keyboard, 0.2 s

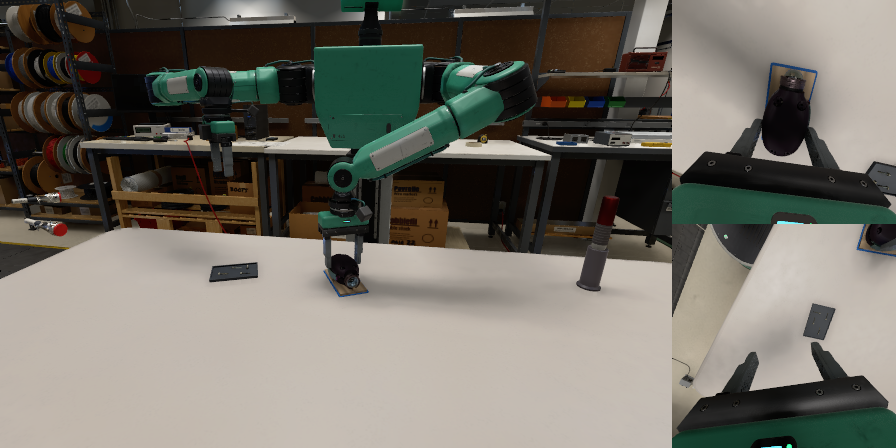R -294 168 921, 0 100 -1, 58 -1 -82, 78. L 17 363 783, 0 100 0, -96 0 -30, 64. Base. Camera 1170, 0 33 95, 100 0 0

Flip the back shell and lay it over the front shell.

L> a1 f1 x10
